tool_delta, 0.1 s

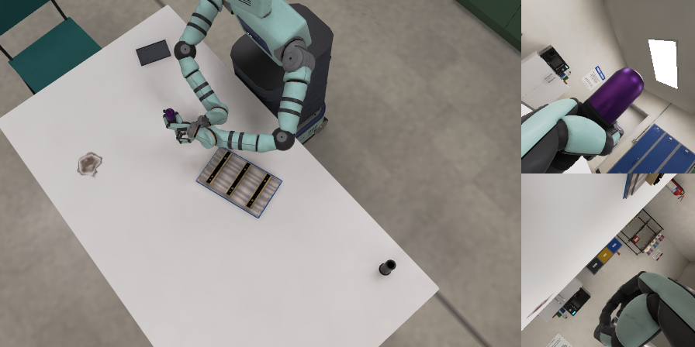R -438 1805 841, -99 8 10, -10 0 -100, 0, tips 15 34 90, 16 42 91, 6 37 58. L -440 1631 871, -50 -25 83, 83 16 54, 0, tips 30 -52 87, 16 -29 66, 5 -26 63. Base. Camera 1909, -4 94 34, 100 5 0

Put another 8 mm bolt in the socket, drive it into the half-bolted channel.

R500500500t500502499i500500499m500500499 L501500500500499500500t498489493i500492476m500489483 B500500500
